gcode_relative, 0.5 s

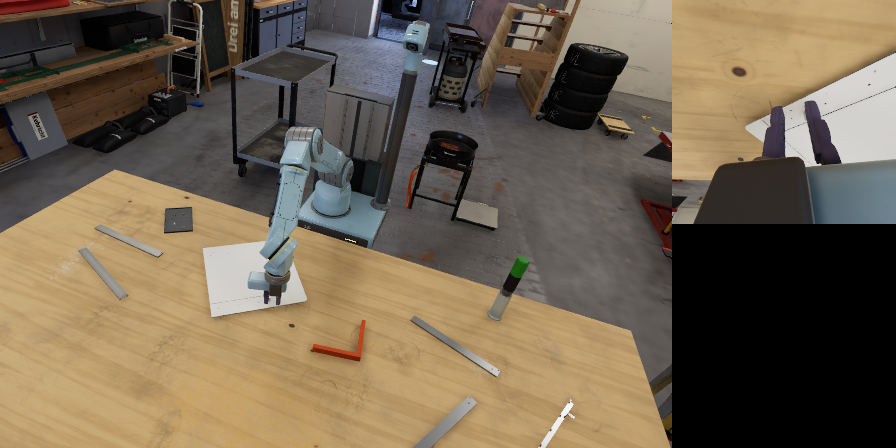R 670 43 823, 0 0 -100, 31 -95 0, 22. Base. Camera 1410 362 1691, -79 -19 -58, -32 94 12

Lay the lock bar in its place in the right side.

G91 G1 X27.8 Y18.8 Z-2.5 A0.0 B0.1 C-31.7 S13.1
